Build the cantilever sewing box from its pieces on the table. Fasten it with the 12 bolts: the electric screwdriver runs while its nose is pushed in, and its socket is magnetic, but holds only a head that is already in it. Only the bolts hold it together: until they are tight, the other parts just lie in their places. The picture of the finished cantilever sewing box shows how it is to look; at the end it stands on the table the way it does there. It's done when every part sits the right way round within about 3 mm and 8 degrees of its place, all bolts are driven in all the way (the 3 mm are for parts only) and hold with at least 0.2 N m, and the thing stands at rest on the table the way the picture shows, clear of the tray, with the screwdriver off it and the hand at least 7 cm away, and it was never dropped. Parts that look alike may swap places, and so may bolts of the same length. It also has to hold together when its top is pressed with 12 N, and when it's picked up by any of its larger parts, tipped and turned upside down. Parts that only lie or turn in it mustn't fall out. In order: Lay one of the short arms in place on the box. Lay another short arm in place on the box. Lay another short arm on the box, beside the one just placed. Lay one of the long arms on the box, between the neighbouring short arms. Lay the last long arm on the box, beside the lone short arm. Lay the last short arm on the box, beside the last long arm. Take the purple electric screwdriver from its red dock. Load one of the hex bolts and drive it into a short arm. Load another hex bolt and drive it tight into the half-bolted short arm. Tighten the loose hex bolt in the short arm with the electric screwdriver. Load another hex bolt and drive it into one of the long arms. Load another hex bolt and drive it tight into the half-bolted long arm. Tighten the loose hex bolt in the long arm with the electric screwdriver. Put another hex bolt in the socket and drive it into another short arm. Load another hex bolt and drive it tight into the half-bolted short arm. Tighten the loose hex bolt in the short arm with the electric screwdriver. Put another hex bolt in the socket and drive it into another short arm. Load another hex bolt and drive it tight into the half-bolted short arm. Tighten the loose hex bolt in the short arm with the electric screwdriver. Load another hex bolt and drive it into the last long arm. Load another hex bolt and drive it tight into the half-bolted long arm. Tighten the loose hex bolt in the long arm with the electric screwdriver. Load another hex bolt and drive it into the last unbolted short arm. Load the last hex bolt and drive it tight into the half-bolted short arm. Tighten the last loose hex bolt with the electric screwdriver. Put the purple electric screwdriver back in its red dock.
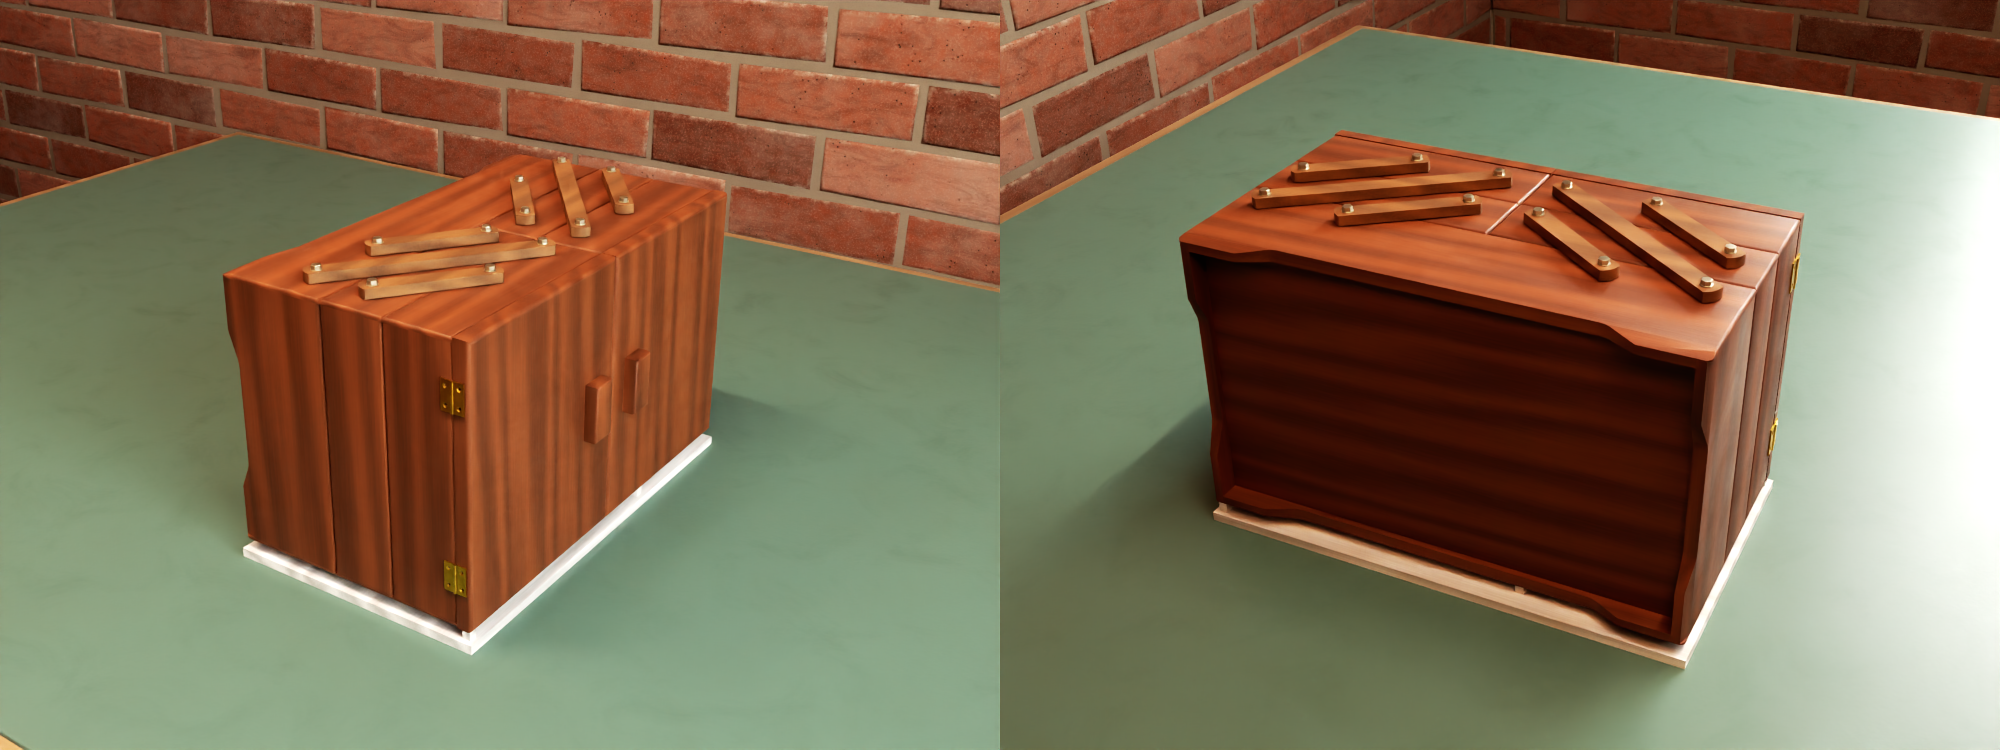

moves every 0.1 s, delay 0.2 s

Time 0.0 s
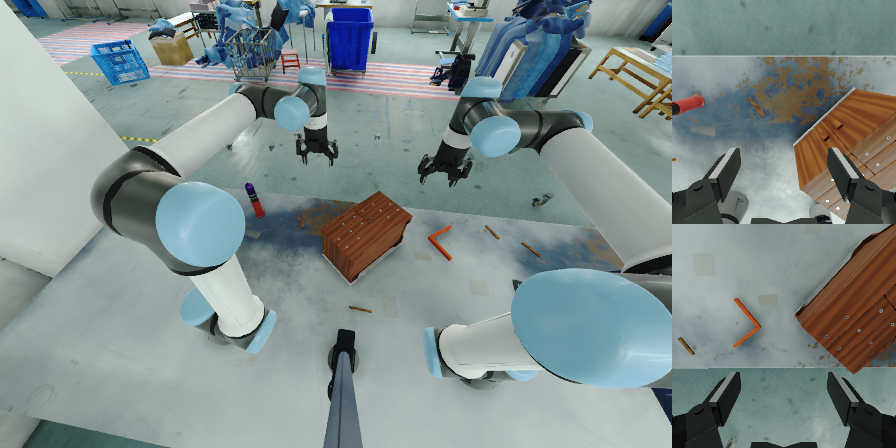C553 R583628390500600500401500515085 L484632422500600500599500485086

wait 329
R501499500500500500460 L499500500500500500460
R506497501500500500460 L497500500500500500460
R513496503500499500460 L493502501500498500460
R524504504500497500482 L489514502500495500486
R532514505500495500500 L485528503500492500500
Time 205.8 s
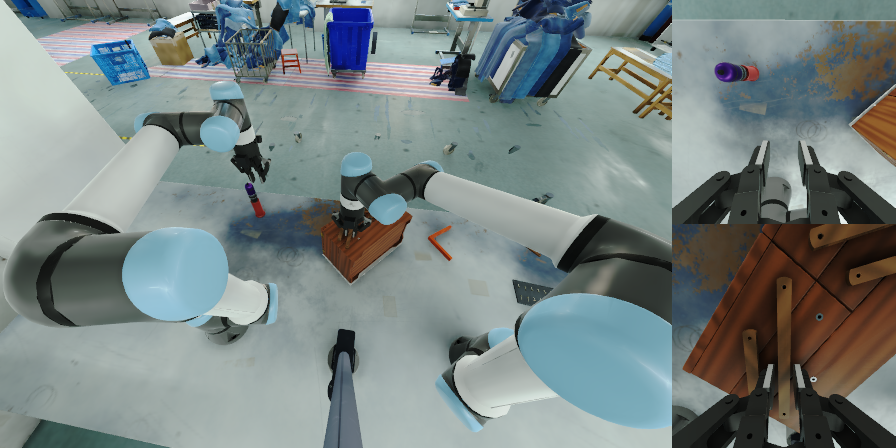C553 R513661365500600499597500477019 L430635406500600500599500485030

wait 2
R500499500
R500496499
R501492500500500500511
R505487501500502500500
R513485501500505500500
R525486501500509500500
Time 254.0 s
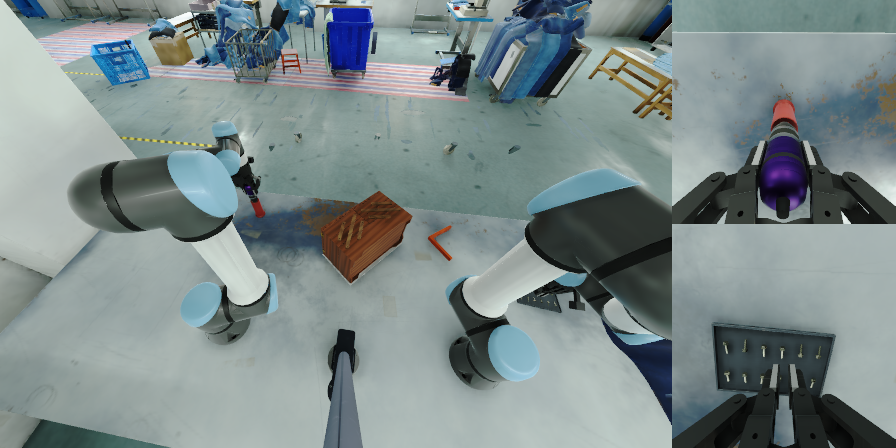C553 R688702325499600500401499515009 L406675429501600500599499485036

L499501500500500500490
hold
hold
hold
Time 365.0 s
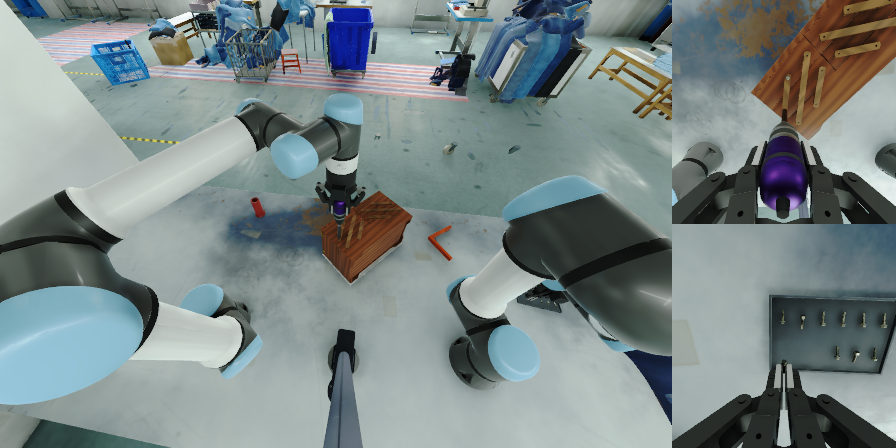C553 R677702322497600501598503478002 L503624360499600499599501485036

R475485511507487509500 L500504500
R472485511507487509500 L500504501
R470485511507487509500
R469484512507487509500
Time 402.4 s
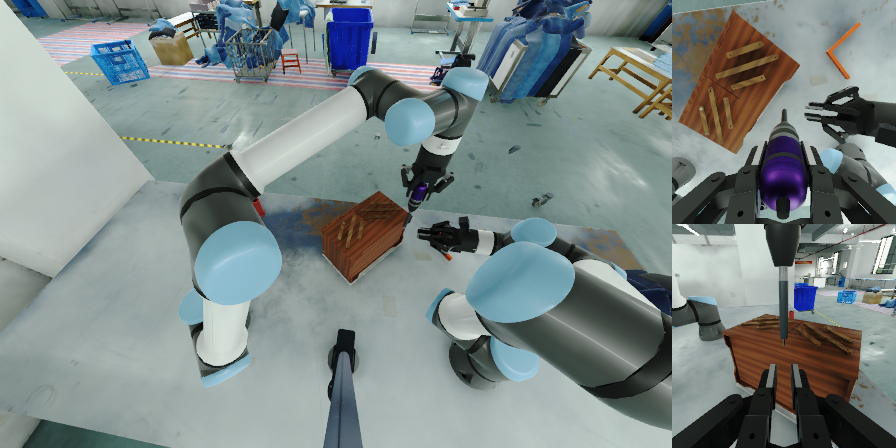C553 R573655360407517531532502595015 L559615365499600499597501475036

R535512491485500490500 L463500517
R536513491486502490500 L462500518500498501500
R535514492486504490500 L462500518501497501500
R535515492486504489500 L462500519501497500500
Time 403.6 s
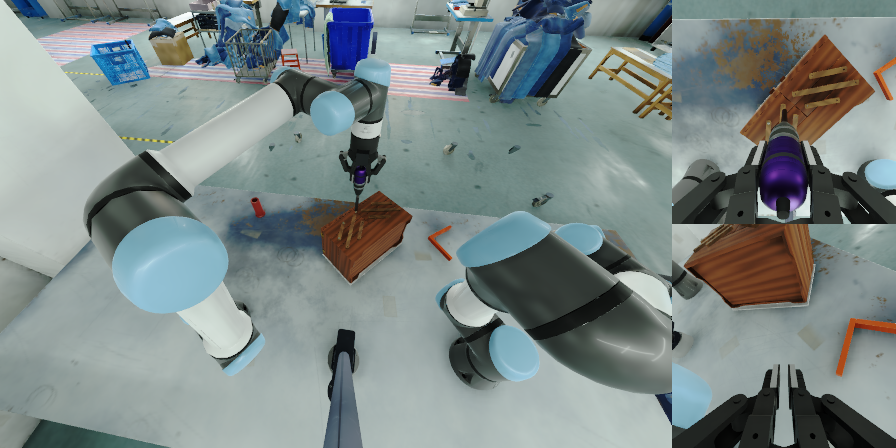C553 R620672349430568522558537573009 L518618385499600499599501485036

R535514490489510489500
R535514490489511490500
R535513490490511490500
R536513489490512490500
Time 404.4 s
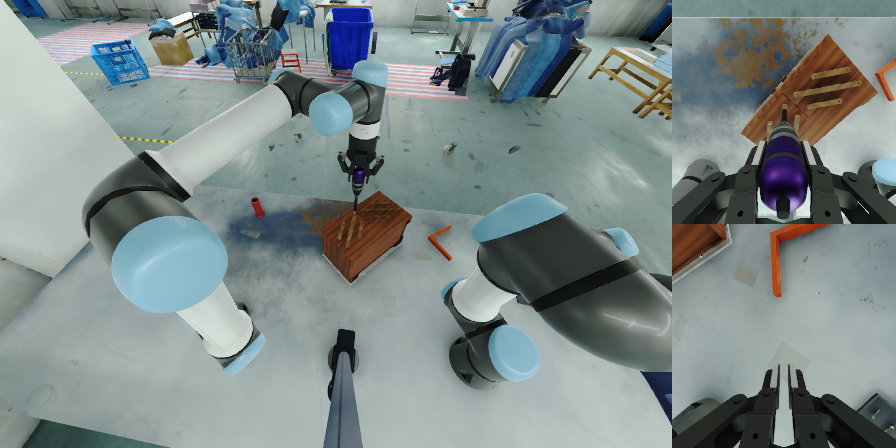C553 R650684340457589516586535538009 L518619386499600499599501485036

R536514492492513489500
R534514490493513489500
R532514490493514490500
R530513491493514490500
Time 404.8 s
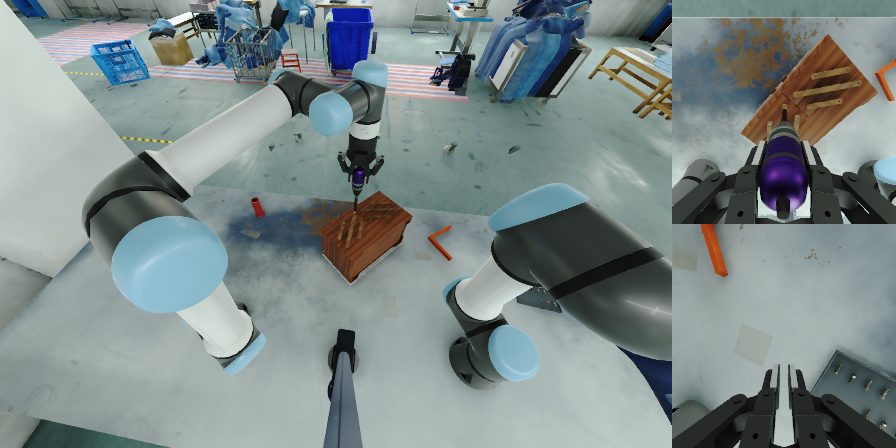C553 R665690336472595512595526517009 L518619386499600499599501485036

R526513493493514490500
R522511495494513490500
R520511496494514490500
R517510496495514490500
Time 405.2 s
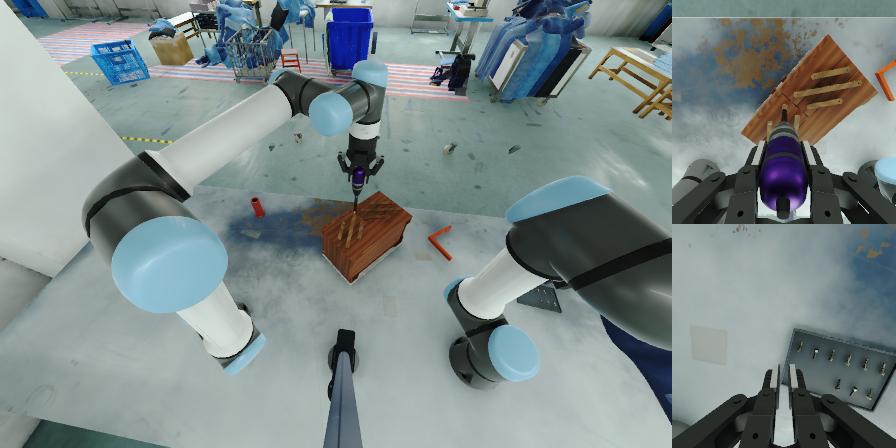C553 R677696332486599506599514495009 L518618386499600499599501485036

R513510497496510493500
R508510498498505496500
R504507499499502497500
hold
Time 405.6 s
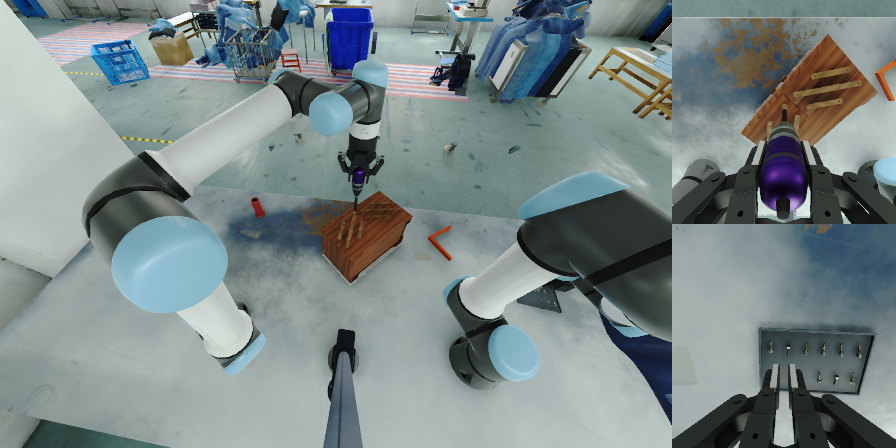C553 R684700331497600501598503478009 L518619386499600499599501485036

hold
hold
hold
hold
hold
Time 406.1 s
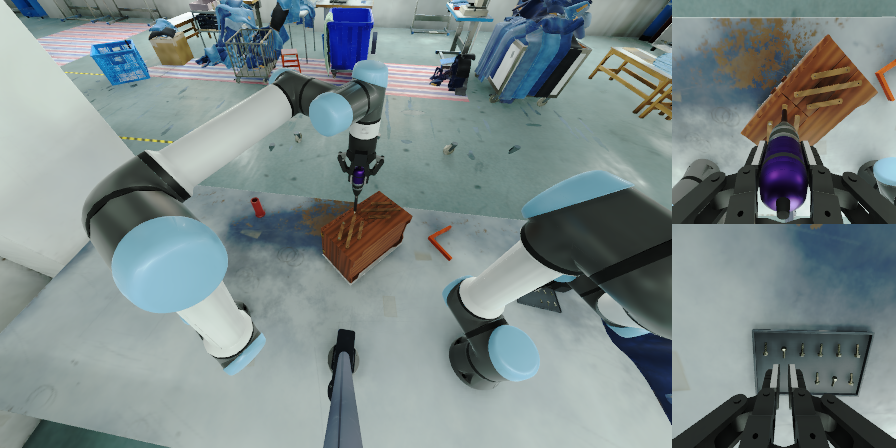C553 R685702331500600500597500477009 L518618386499600499599501485036

hold
hold
hold
hold
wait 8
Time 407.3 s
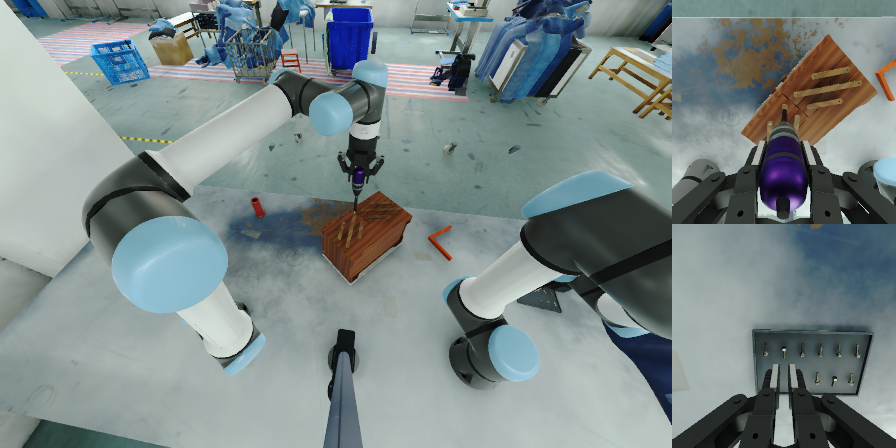C553 R685702331500600500597500477009 L518619386499600499599501485036

hold
hold
hold
hold
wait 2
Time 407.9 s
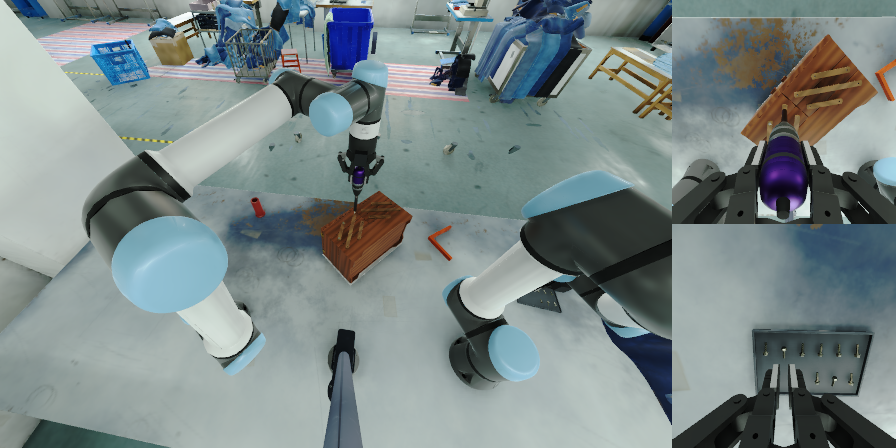C553 R685702331500600500597500477009 L518619386499600499599501485036

hold
hold
hold
hold
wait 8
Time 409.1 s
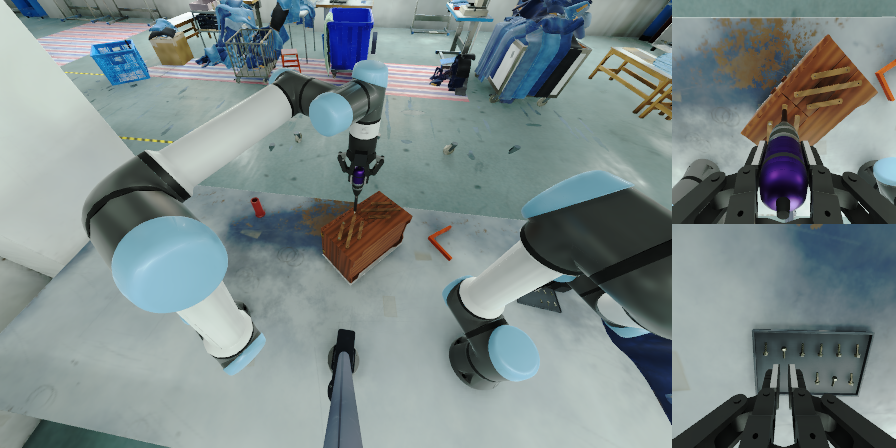C553 R685702331500600500597500477009 L518619386499600499599501485036

hold
hold
hold
hold
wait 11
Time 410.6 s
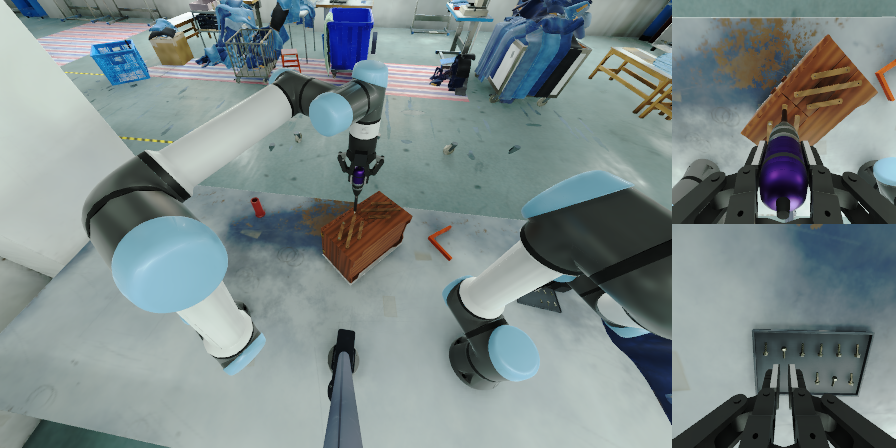C553 R685702331500600500597500477009 L518619386499600499599501485036

hold
hold
hold
hold
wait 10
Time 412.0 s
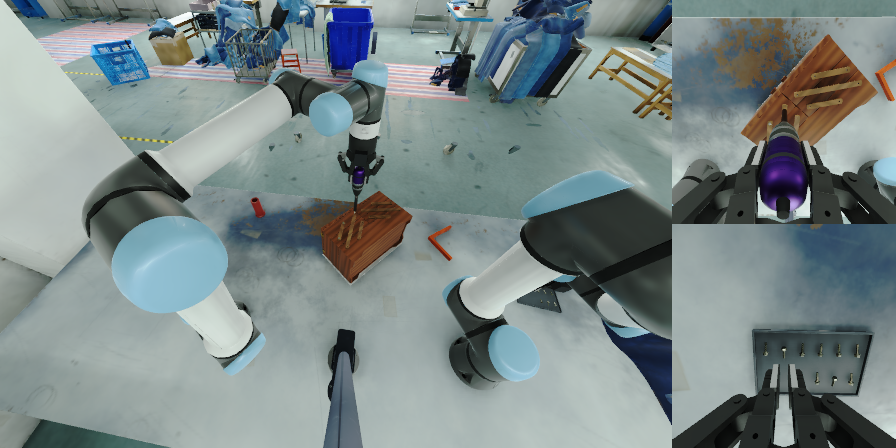C553 R685702331500600500597500477009 L518618386499600499599501485036

hold
hold
hold
hold
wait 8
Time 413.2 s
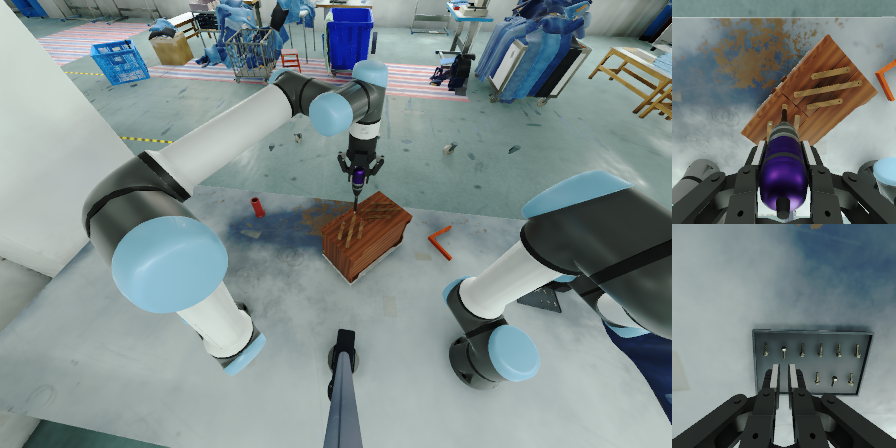C553 R685702331500600500597500477009 L518619386499600499599501485036

hold
hold
hold
hold
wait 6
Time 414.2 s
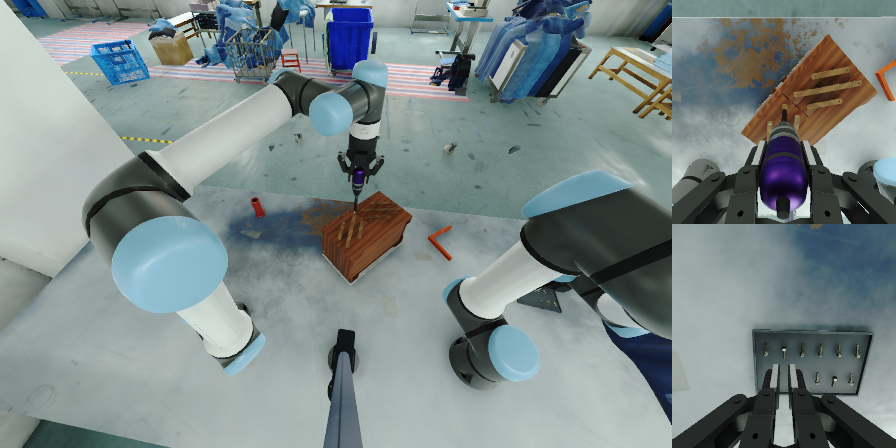C553 R685702331500600500597500477009 L518619386499600499599501485036

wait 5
R500504500 L500502500
R501510500 L500506501
R501514501 L501508501
R500515501 L501506500
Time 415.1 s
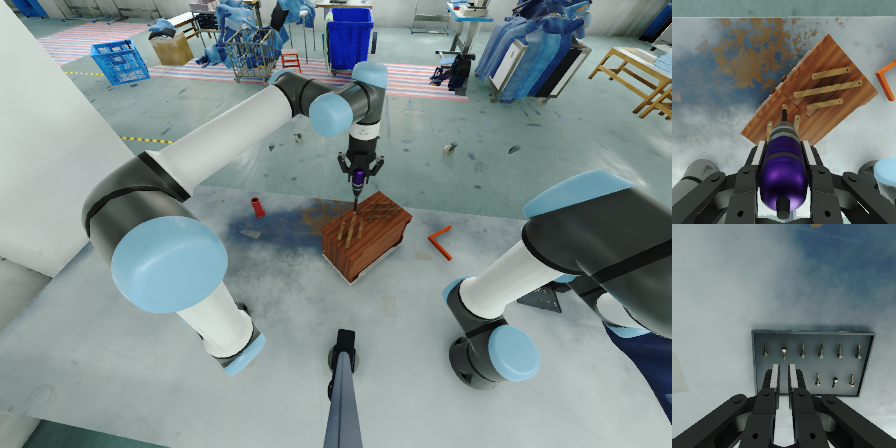C553 R685703331500600500597500477009 L518619386499600499599501485036

R500512501 L500503499
R500508500500499500500
R500504500 L500499500
hold
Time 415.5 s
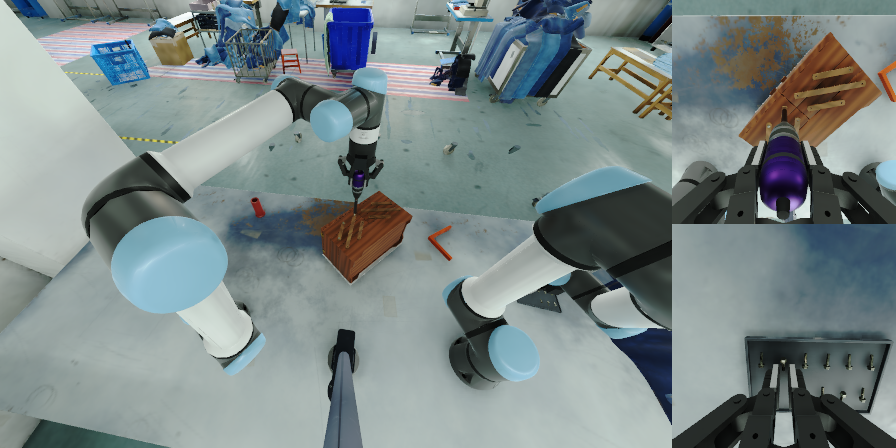C553 R685708331499600500597501477009 L518622386499600499599501485036

hold
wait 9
R500501500500500500497
hold
L499500499
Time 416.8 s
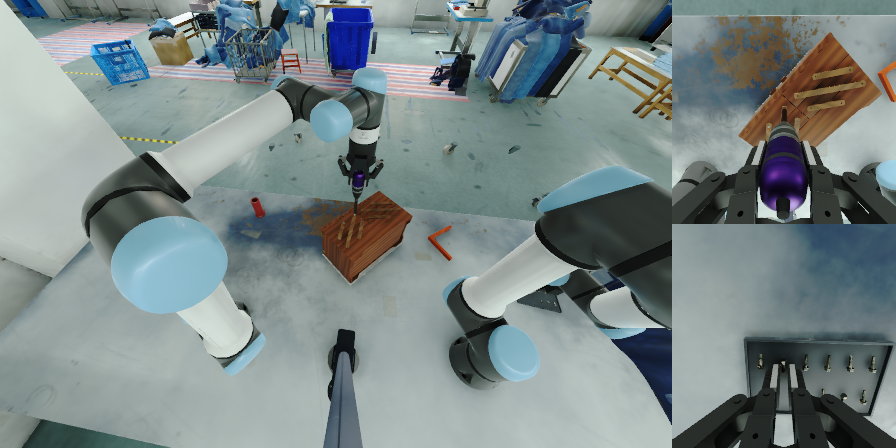C553 R685709331500600500598500478008 L518622386499600499599501485036

hold
L499499500
hold
hold
hold
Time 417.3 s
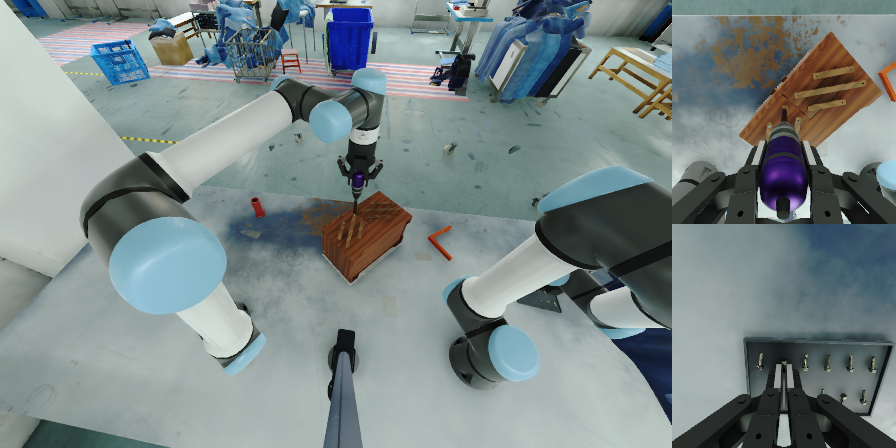C553 R685709331500600500598500478002 L518622386499600499599501485036

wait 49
R500499500
R500494500
R500489500
R500485501
R500487501
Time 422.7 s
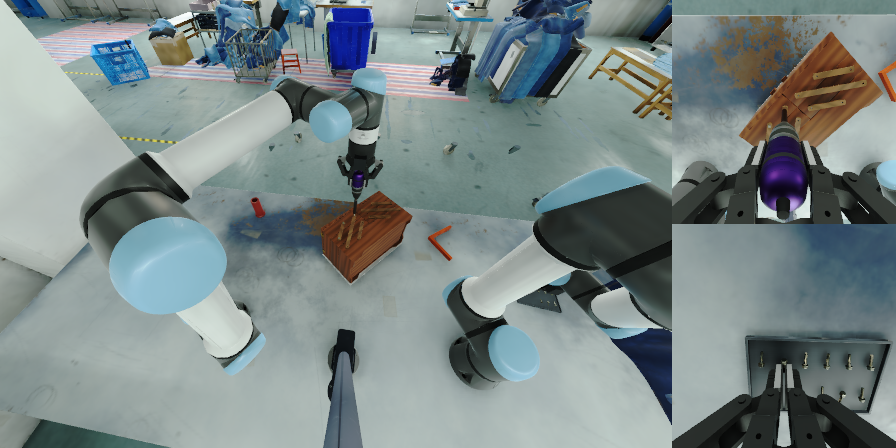C553 R685707331500600500598500478002 L517622385499600499599501485036

R500493500
hold
hold
R500500500
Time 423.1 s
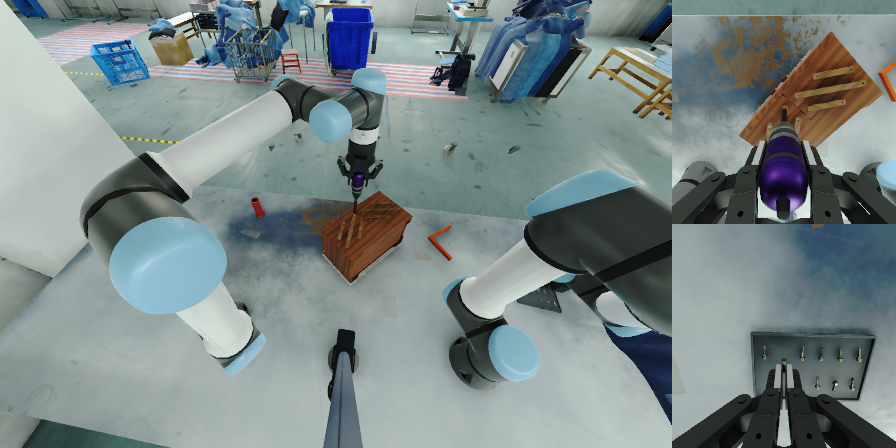C553 R685703331500600500598500478002 L517622385499600499599501485036

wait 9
L501500499
L501501499
L500501500
L499501500
L499501500
hold
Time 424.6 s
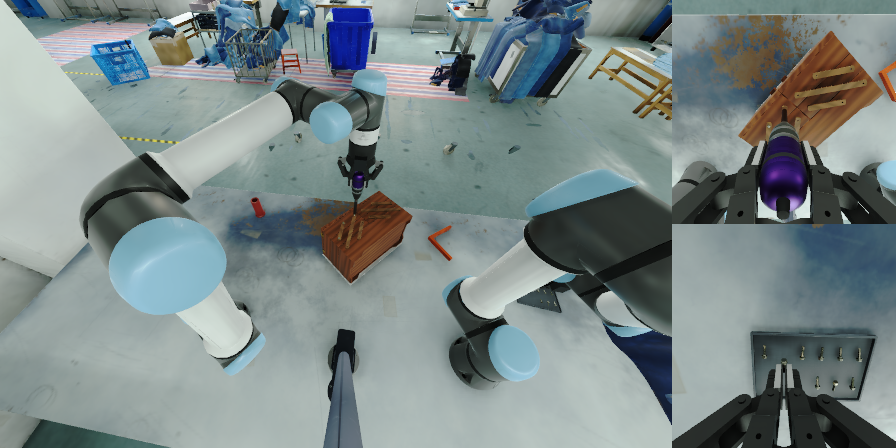C553 R685703331500600500598501478002 L518623385499600499599501485036

hold
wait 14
L500500500
L501501499
L501501500
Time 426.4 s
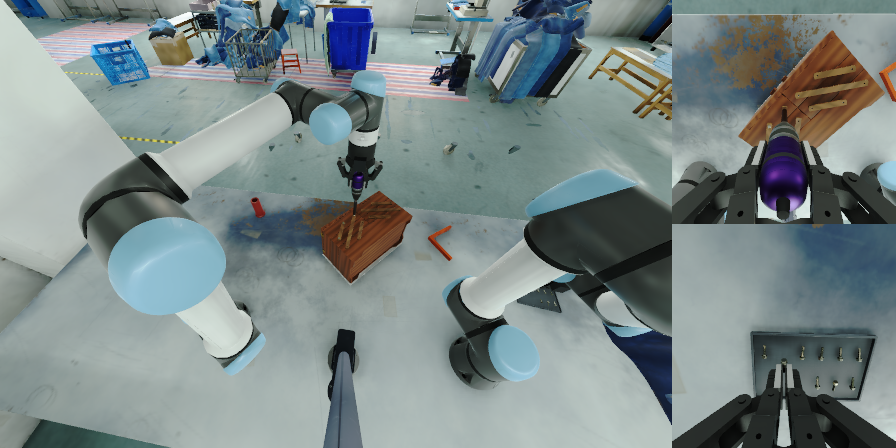C553 R685703331500600500598501478002 L517623385499600499599501485036

L501501500
hold
L500500500
L500500500
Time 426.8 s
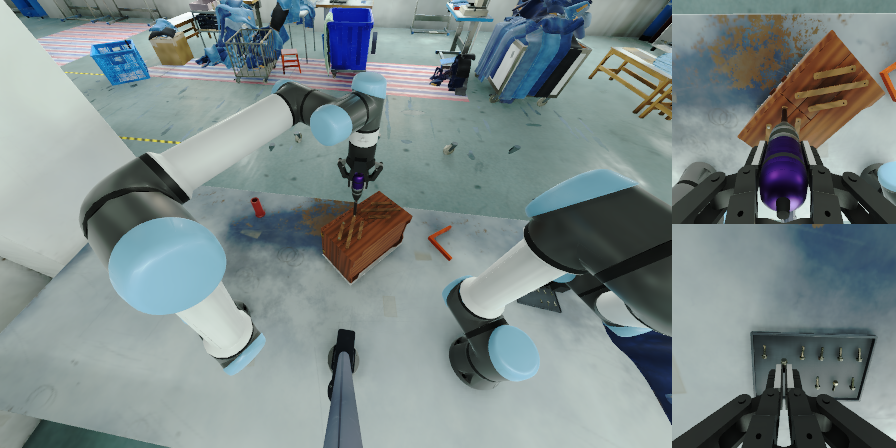C553 R685703331500600500598501478002 L518624385499600499599501485036

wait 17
R500499500
R497494501501497502500 L500501500
R493488501503493505500 L500503500
R487485502504490507500 L500504500
R481485504505488508500 L501505500
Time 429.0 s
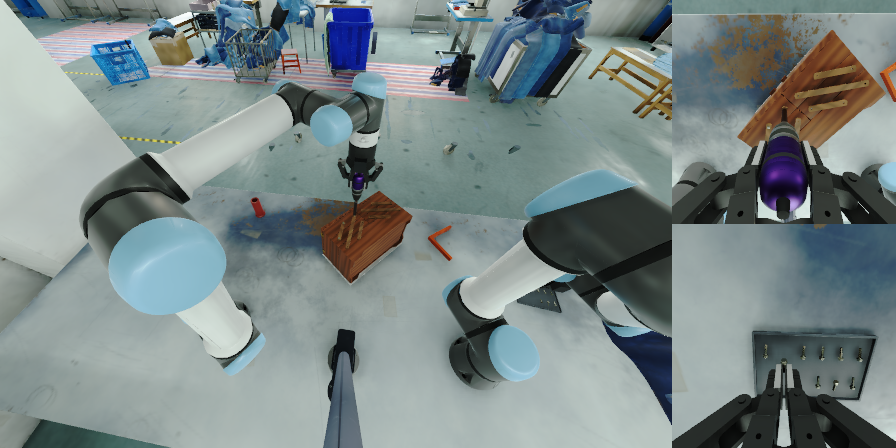C553 R685703331499600500598501478002 L518624385499600499599501485036

R475486506505487509500 L501505500
R472486508505487509500
R469485509506487509500 L500504500
R467484509507487509500
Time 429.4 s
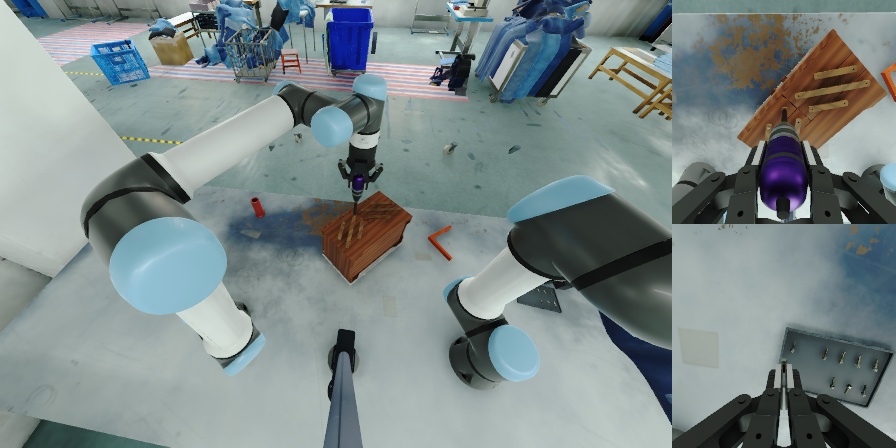C553 R676696333487599506599513497002 L518625385498600499599501485036

R467485509507487509500
R466485509507487510500
R465486509507487510500
R465486509507488510500
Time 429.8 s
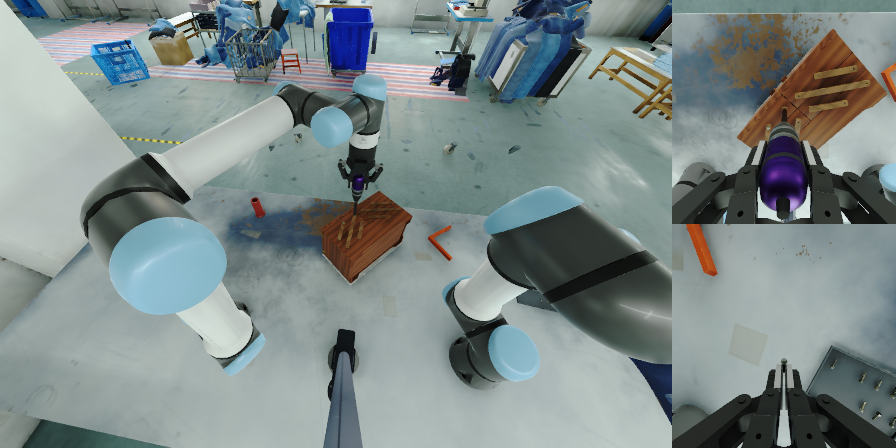C553 R663689337474596512595524518002 L518625385499600499599501485036

R465487509508488510500
R465487510509488510500
R466487509509488510500
R467485508509488510500
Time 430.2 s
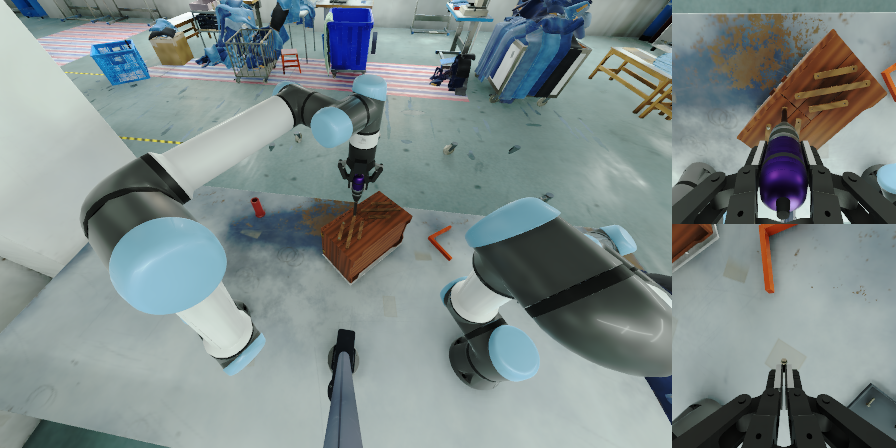C553 R647683341459590516586533538002 L518625385499600499599501485036

R468486508509489510500
R468488507510490510500
R468489507510490510500 L500501500
R467488508510490510500 L500499501
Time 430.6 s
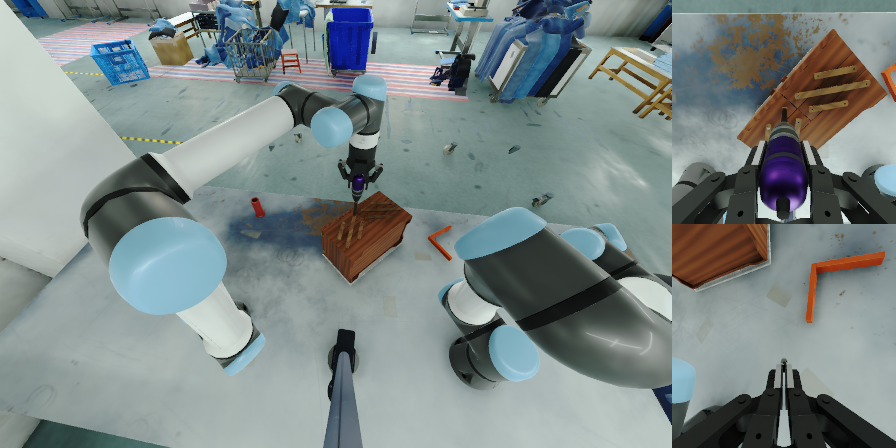C553 R633677344444581519573537557002 L518625385499600499599501485036

R466487509511490510500 L500499501
R465486509511491511500
R466486509511492511500
R467486509512492511500
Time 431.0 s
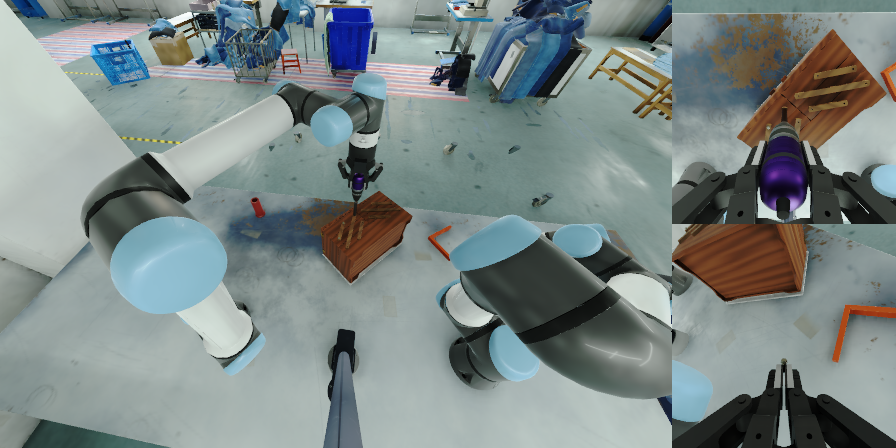C553 R618672348431570521559536573002 L518625385499600499599501485036

R468486509512493510500
R467486509512493511500
R468487509513494511500
R469488510513495511500
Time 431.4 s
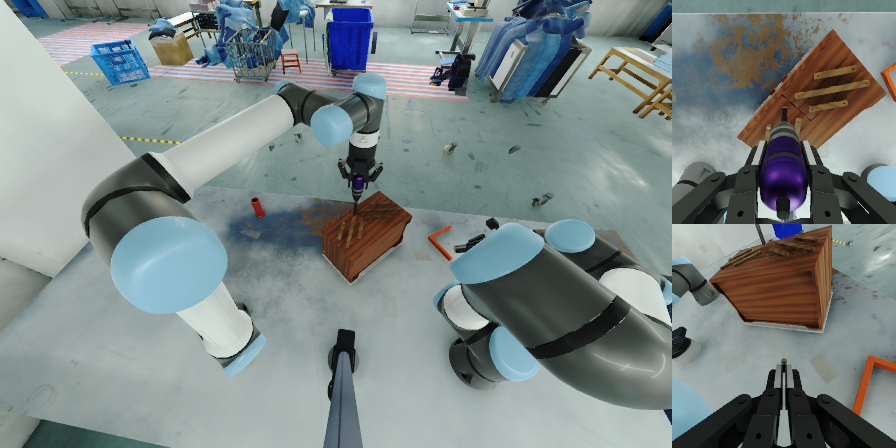C553 R606666351421557523546531583002 L518625385499600499599501485036

R467488510514496510500
R465489509514497510500
R468491509514499511500
R472492509514500511500
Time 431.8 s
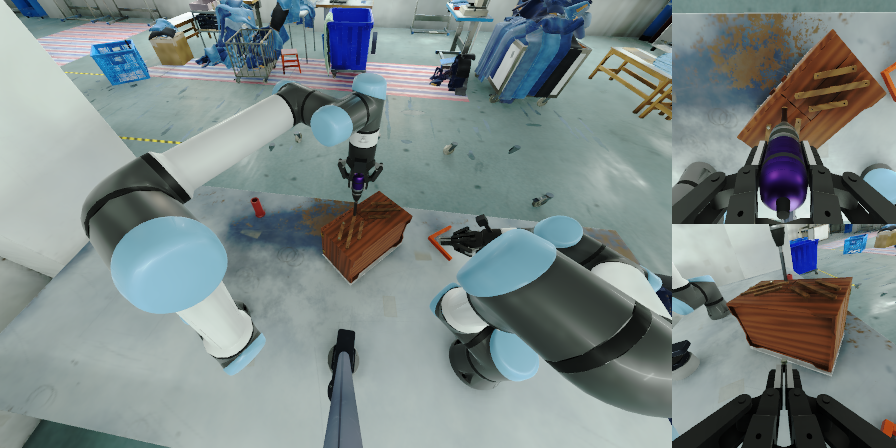C553 R590660356411538525534518592002 L518625385499600499599501485036

R474493508512501508500
R475495508510501506500
R477497507506501504500
R480498506 L500500500
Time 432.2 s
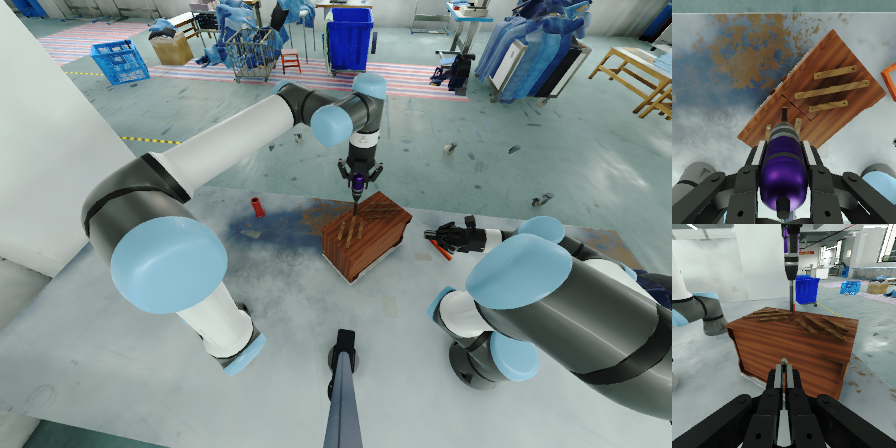C553 R577656360407521530531504595002 L518625385499600499599501485036

R484500504
R489501502
R495501501
hold
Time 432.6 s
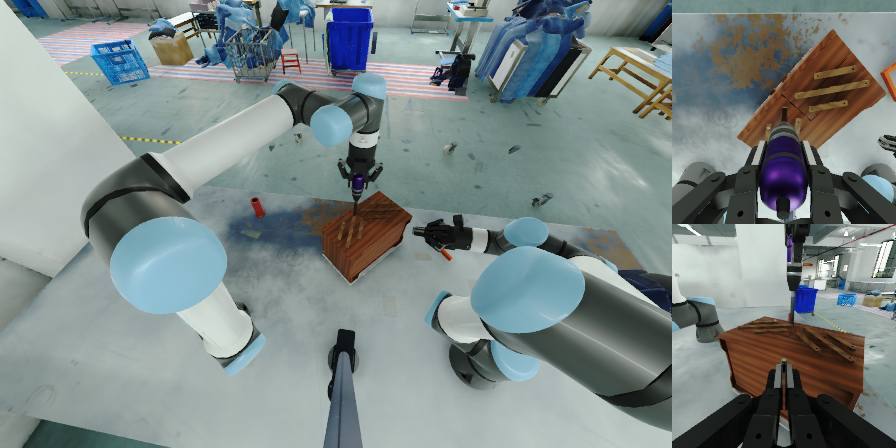C553 R568655362406516531532500595002 L518625385499600499599501485036

R500500500
hold
hold
hold
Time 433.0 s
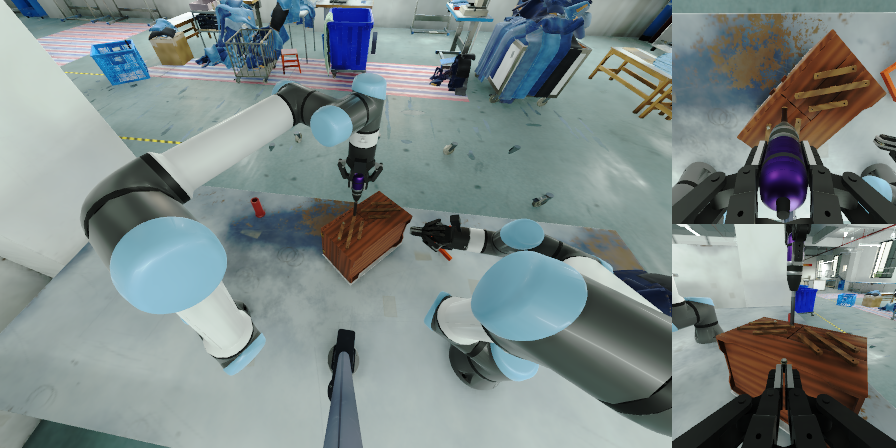C553 R567655363407516532532500595002 L518625385499600499599501485036

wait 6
L500499500
L500496500
L499494500
hold
hold
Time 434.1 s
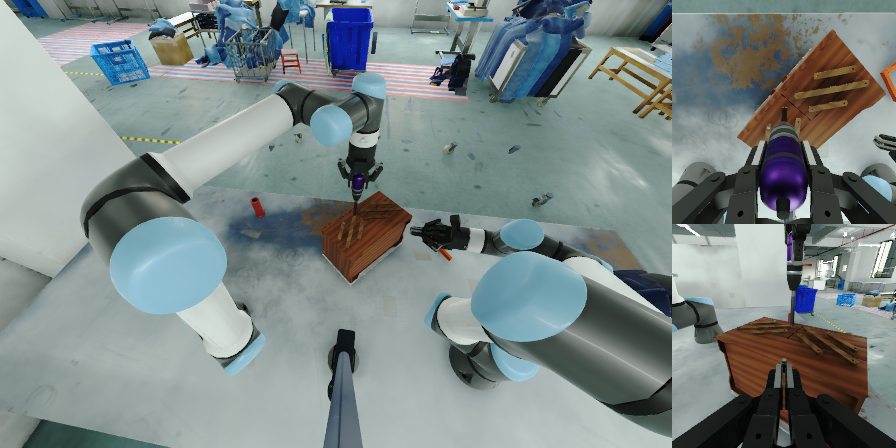C553 R567655363407516532532500595002 L518624385499600499599501485036

hold
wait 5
L501493499
L502485498
L511480495
